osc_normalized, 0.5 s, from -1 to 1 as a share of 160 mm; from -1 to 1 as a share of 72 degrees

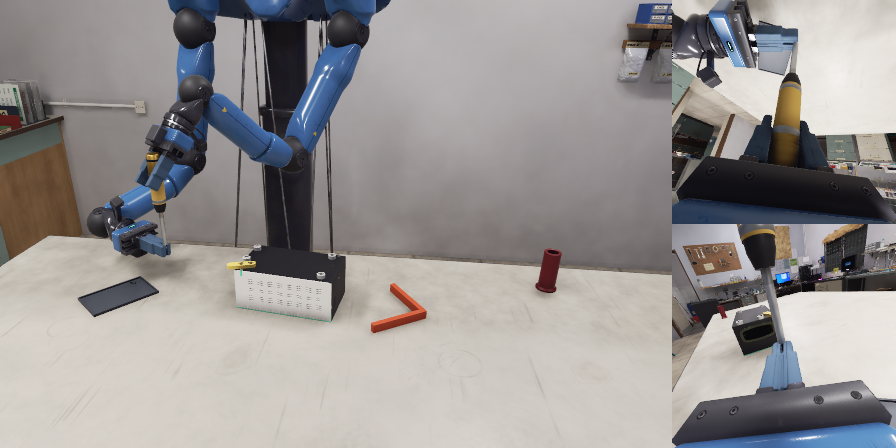R 521 -167 98, 43 90 -6, 90 -43 0, 2. L 540 -170 268, 52 -36 -78, 57 82 0, 34. Base. Camera 1505 341 609, -91 -10 -39, -11 99 1

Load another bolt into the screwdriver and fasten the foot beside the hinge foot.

[-0.001, 0.000, 0.018, 0.036, -0.019, 0.000, 0.88, 0.002, 0.004, 0.015, 0.000, 0.000, 0.000, 0.48, 0.000, 0.000, 0.000]
